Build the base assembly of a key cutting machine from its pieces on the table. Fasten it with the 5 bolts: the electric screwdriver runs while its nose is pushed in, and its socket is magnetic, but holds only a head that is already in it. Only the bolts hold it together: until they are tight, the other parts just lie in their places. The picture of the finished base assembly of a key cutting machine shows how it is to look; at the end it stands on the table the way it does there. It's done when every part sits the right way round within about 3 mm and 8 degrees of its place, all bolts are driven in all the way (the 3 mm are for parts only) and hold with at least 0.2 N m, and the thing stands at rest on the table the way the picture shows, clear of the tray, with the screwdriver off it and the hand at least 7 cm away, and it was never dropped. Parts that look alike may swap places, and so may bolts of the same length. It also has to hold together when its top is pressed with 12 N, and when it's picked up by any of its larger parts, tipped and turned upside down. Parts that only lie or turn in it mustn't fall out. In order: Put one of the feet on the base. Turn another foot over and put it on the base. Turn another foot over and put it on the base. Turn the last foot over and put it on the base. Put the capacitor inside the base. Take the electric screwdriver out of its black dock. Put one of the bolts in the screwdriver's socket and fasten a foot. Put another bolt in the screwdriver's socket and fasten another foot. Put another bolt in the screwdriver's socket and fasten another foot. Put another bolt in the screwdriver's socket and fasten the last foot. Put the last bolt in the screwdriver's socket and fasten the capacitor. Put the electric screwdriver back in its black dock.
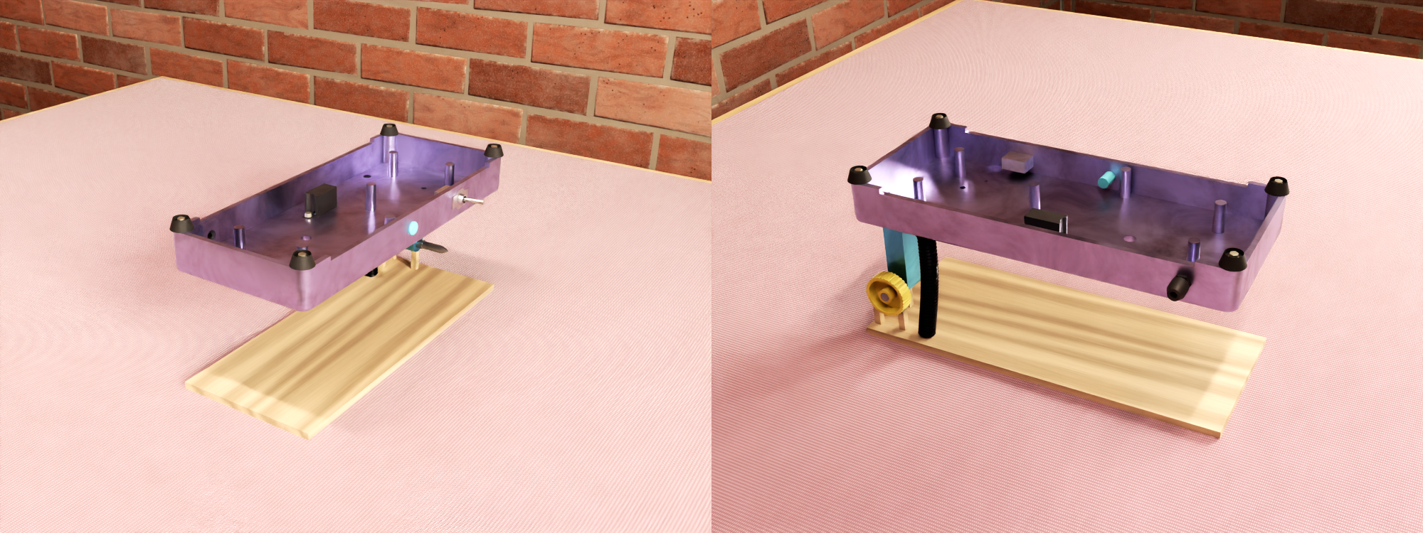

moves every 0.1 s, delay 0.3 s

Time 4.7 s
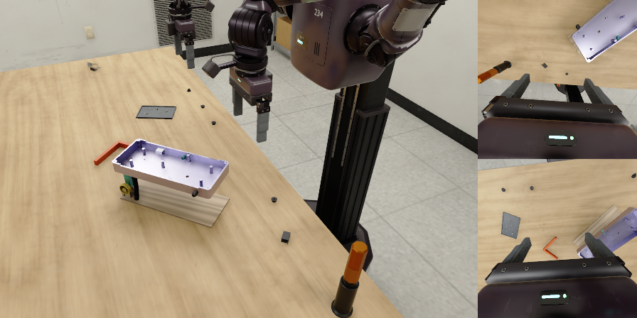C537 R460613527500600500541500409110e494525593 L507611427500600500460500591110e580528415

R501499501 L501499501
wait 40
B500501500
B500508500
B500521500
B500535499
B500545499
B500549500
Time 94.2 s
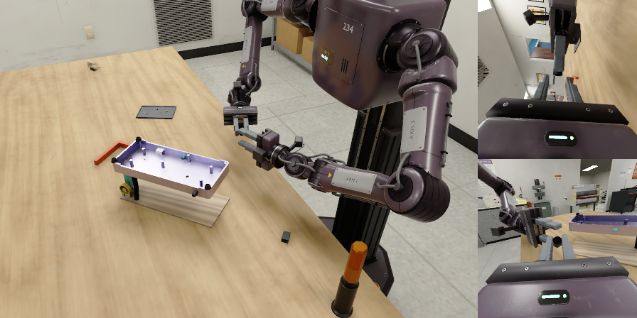C537 R503657492503500400400500497017e519594607 L502657489427500569500600500033e586622383

L501499500499500500475
hold
hold
R501499499500500501500 L501500499
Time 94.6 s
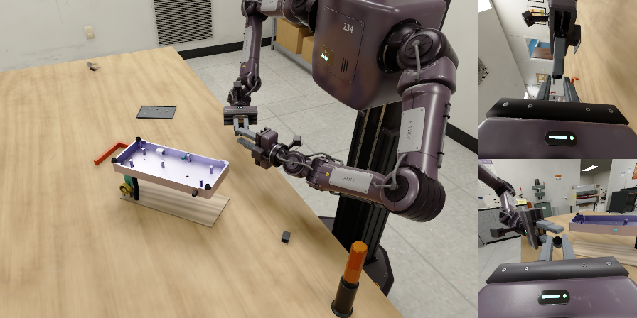C537 R503657492503500400400500497017e519594607 L501657491427500569500600500025e586623384

hold
hold
R502499500
hold
hold
R501499500500500500515
R501499500500500500509
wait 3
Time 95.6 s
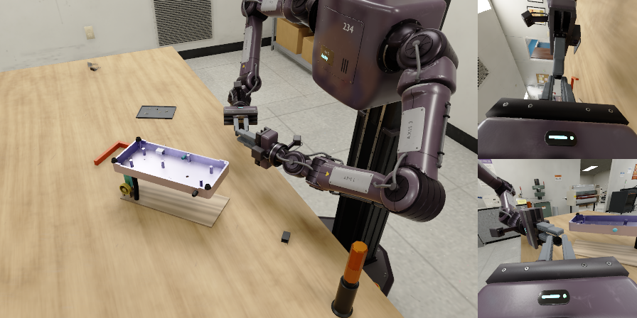C537 R503657492502500400400500498017e519594607 L501657491427500569500600500014e585623384

hold
hold
hold
hold
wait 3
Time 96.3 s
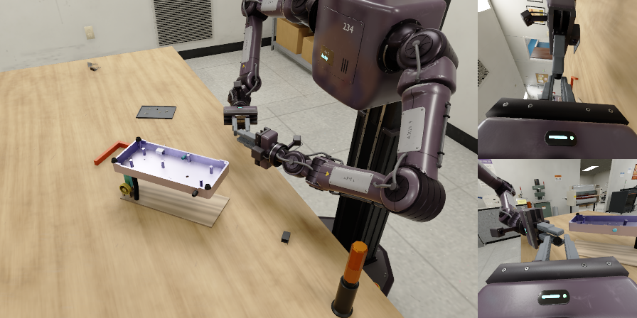C537 R503657492502500400400500498026e519594607 L501657491427501569500600499014e585623384

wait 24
R502499501 L501499498
R501499506 L502499491499500501500
R501499511499500495500 L502498484493502503500
R501496511497500482500 L501495478481507507500
R501492506495500469500 L500493474470512510500e497453474
R501490497493500461500 L499493472463514511500
R501490490493500457500 L500492471461514512500
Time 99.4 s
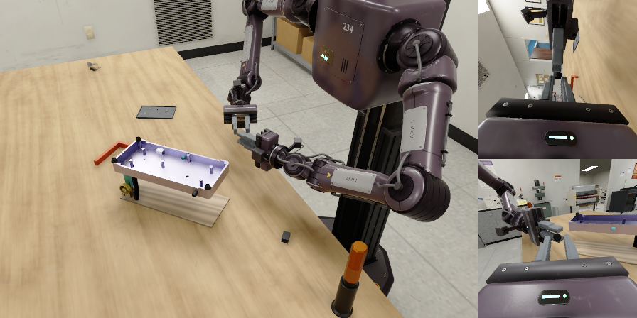C537 R504657495502499400400507497026e520593608 L502657486429504570497600491014e587616379

R502490488493500456500 L501491469461514512500
R502489488493501456500 L500490468461514512500
R501490488493501455500e498512495 L499490468460514512500
R500491488492500455500 L498491467461513512500
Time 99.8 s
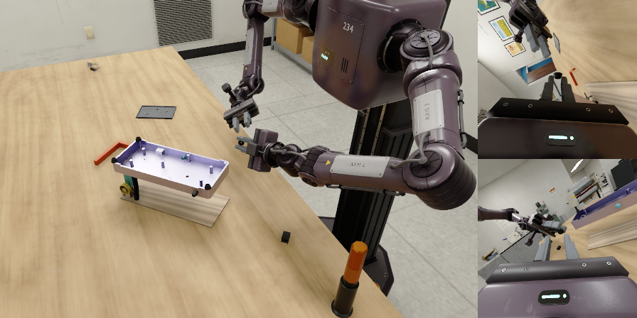C537 R503653494498488401422563494026e520597607 L501654473440533573473577443014e588594370

R500491488492500456500 L497492468462513512500e494470499
R500492489493500456500 L495495473467512510500
R501493489493500455500 L495503486479507506500
R501493489493500456500 L495508498491503503500
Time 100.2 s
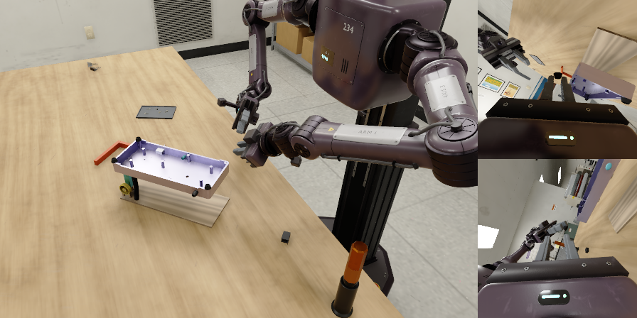C537 R503649488487481403480597484026e520603605 L500650458445562556448527419014e588580368

R501493489493500456500 L498506501497501501500
R501492489493500456500 L500501500
R501493488493500456500
R500493488493500456500
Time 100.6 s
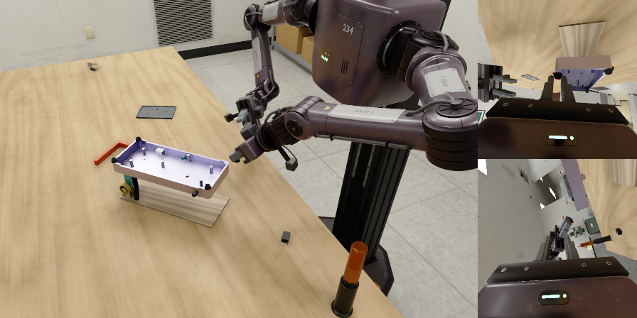C537 R503646483474483405545585473026e521605605 L497651453444570544439500421014e584578369

R501494490493500458500
R501495492494500464500e497495499
R501496494496500475500
R501497496498500485500
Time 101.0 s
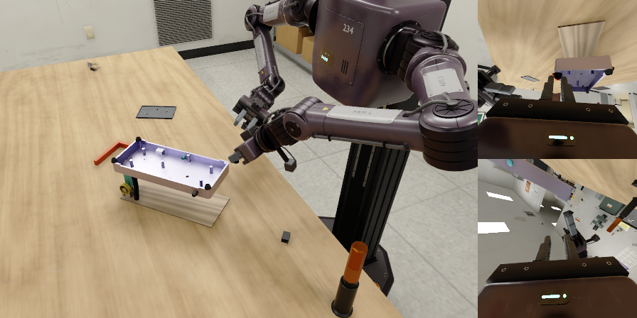C537 R503643478466492406584541466026e521605605 L497651453444571543439500421014e584577369

hold
R502499500500500499500
hold
hold
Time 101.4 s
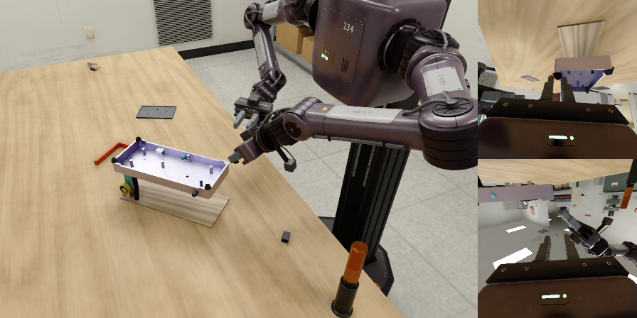C537 R503641475464500407593502464026e521604605 L497651453444570543439500421014e583577369

hold
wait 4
L498501503
L493502507
L489503511
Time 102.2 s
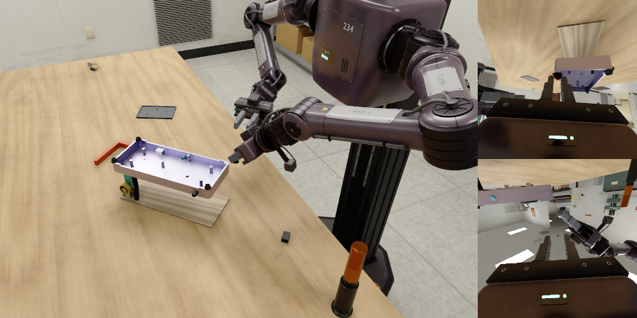C537 R503641475464500407593501464026e521604605 L497651453444570543439500421014e583577369

L487504512
L489505509
L494504505
L499502503
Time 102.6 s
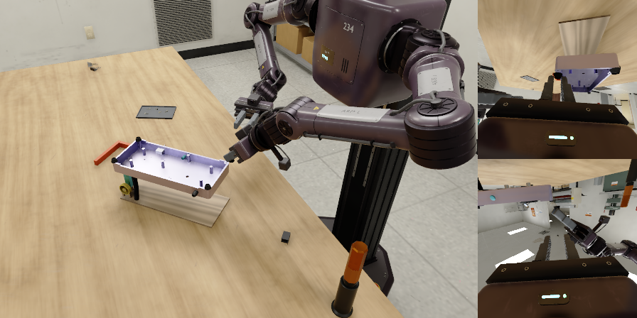C537 R503641475464500407593501464026e521604605 L493653457444571543439500421014e578578371

hold
hold
hold
hold
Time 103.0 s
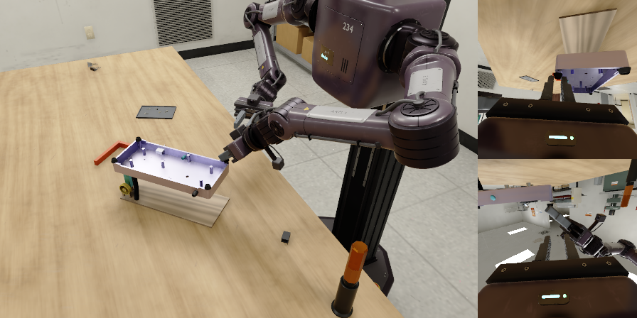C537 R503641475464500407593501464026e521604605 L491654459444570543439500421014e574579373

L501501499
L501503499
L501504499
L501503499
L501503500
L501504500
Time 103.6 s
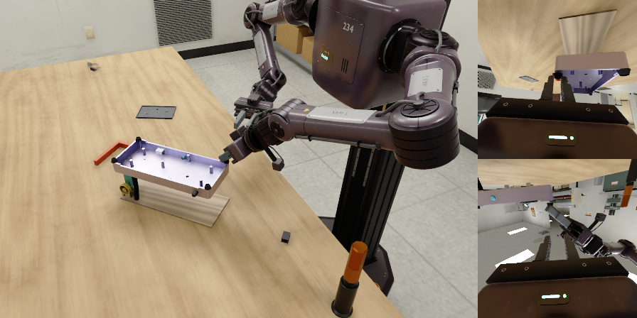C537 R503641475464500407593501464026e521604605 L491656459444570543439500421014e574580373

L501504500
L501499500
hold
hold
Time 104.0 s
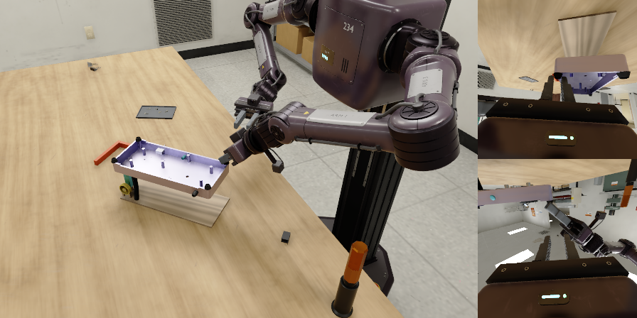C537 R503641475464500407593501464026e521604605 L491656458443570543439500421014e574580372

hold
hold
hold
L501500500500500500515
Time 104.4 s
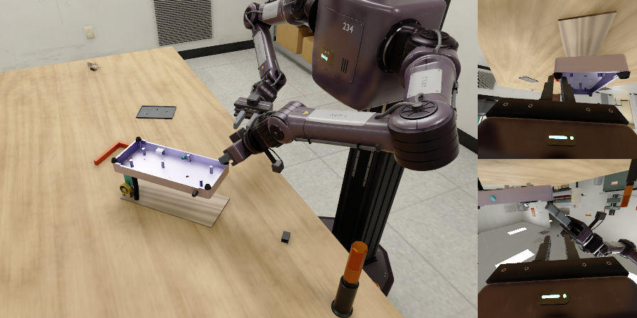C537 R503641475464500407593501464026e521604605 L490656458444571543439500421014e574580372

L501500500500500500511
hold
hold
hold
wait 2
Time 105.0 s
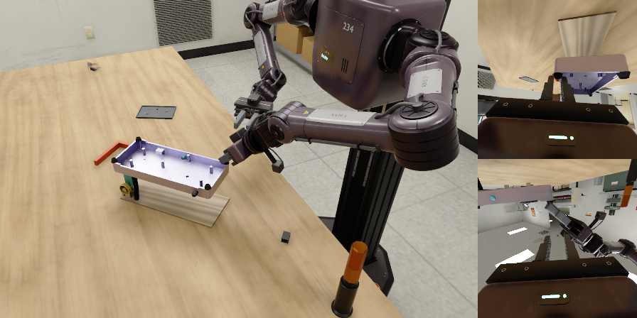C537 R503641475464500407593501464026e521604605 L491656458444571543439500421020e574580373

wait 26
L502497499
L504492497
L509489493499499498503
L517492486497498494500
L525501480496496490509
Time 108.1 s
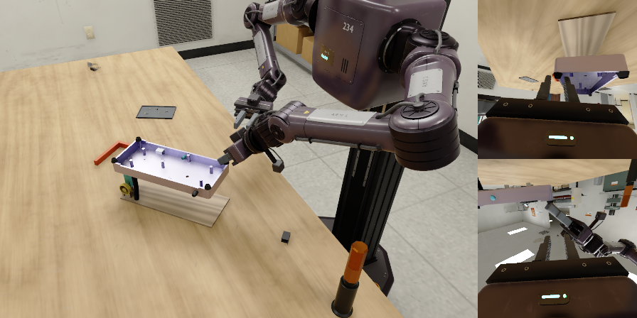C537 R503641475464500407593501464026e521604605 L491656458444571543439500421025e574580372

L530513473494494486500
L535522469492493482505
L537525467491492481500e500492500
L538526466490492481503
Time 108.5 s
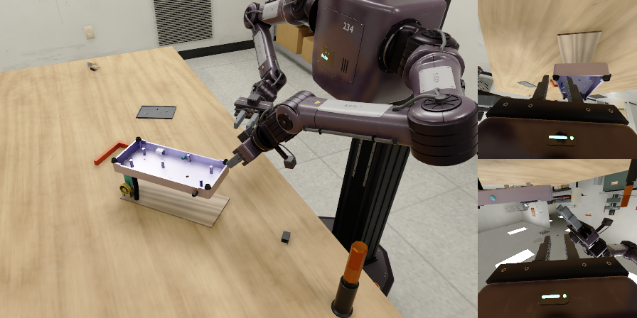C537 R503641475464500407593501464026e521604605 L501656449453581535444503417034e580576370

L539525465490492481500
L540525465489492481500
L539525465489491482500
L535525469490492484500e490501503
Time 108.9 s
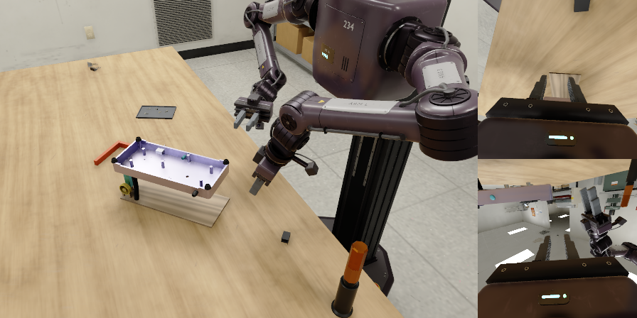C537 R503641475464500407593501464026e521603605 L517667434475595518456506411042e581573370

L525526477492494488500
L514526485495496492506
L507522493497498496500
L503514498
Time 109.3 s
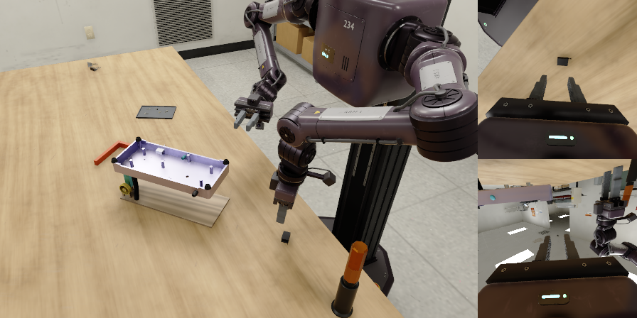C537 R503641475464500407593501464026e521603605 L531677422495600504466502406042e580574370

L502506500500500500497
hold
hold
L501500500500500500507
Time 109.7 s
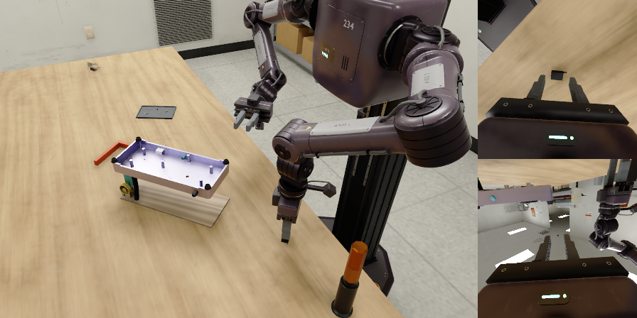C537 R503641475464500407593501464026e521603604 L533685419500600500469500405048e576578372

hold
hold
hold
hold
hold
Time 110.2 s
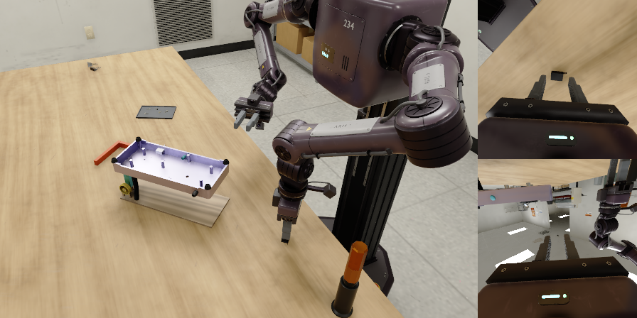C537 R503641475464500407593501464026e521603604 L533685419500600500469500405045e576578372

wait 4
L499502501500501500503
L497507502
L496511502499501501496
L497513501
L499513501500500500492
L499511500
L500508500
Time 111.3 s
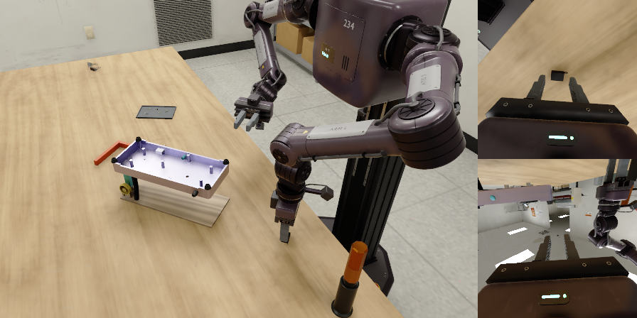C537 R503641475464500407593501464026e521603604 L532688419500600500468500405048e574579372

hold
hold
L501499500500500500460
hold
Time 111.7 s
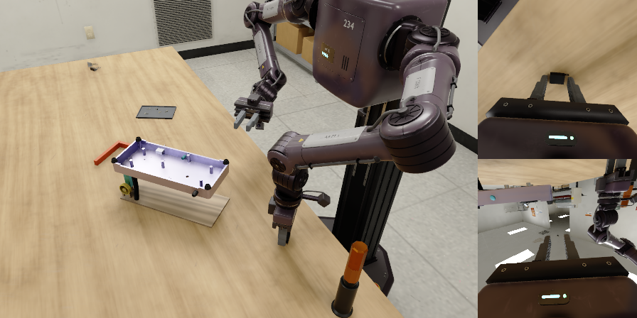C537 R503641475464500407593501464026e521603604 L531694419500600500468500405040e572582374

L500499500
hold
hold
hold
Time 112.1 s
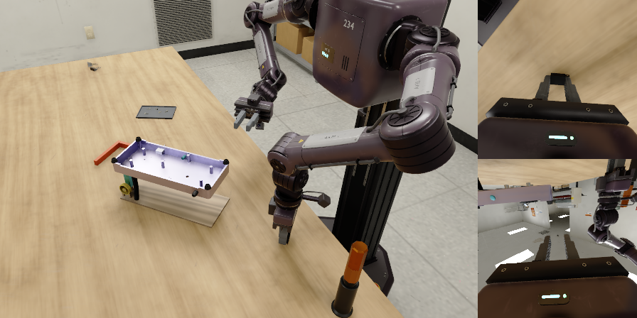C537 R503641475464500407593501464026e521603604 L531694419500600500468500405028e572582374

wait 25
L501497500
L501490501
L500482502501495502500
L500475503503485504500
L499475505506474507500
